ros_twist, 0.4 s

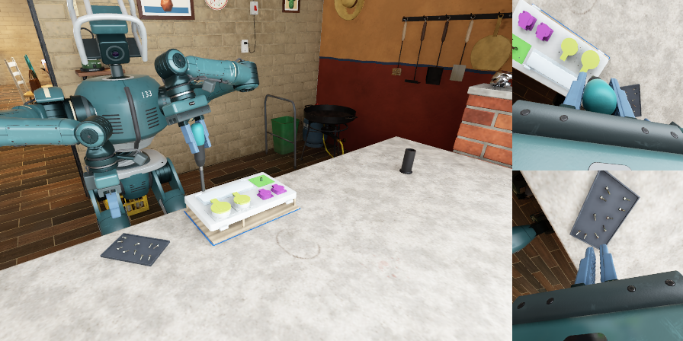R 449 -150 123, 1 0 -100, 100 -10 1, 9. L 494 76 260, 32 13 -94, 35 -94 -1, 35. Base. Camera 1164 -213 530, -74 51 -43, 57 82 -1

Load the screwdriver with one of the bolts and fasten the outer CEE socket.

right_twist: {linear: {x: 0.000, y: 0.000, z: 0.000}, angular: {x: 0.00, y: 0.00, z: 0.00}}
right_gripper: {position: 0.009}
left_twist: {linear: {x: 0.000, y: 0.000, z: 0.000}, angular: {x: 0.00, y: 0.00, z: 0.00}}
left_gripper: {position: 0.000}
cmd_vel: {linear: {x: 0.003, y: -0.011}, angular: {z: 0.000}}
